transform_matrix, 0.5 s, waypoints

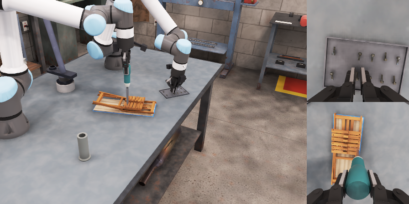R 441 -48 247, 3 1 -100, 43 -90 0, 34. L 563 254 35, -17 11 -98, 53 85 0, 8. Camera 1077 -1069 772, -38 78 -51, 89 45 3
right matrix: 0.902 0.431 0.028 0.441 0.431 -0.902 0.012 -0.048 0.031 0.001 -1.000 0.247; gripper: 0.034
left matrix: -0.830 0.530 -0.174 0.563 0.518 0.848 0.113 0.254 0.207 0.003 -0.978 0.035; gripper: 0.008

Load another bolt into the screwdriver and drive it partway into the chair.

right matrix: 0.902 0.431 0.029 0.441 0.430 -0.903 0.012 -0.048 0.031 0.002 -1.000 0.248; gripper: 0.000
left matrix: -0.830 0.530 -0.174 0.563 0.518 0.848 0.113 0.253 0.207 0.003 -0.978 0.028; gripper: 0.009
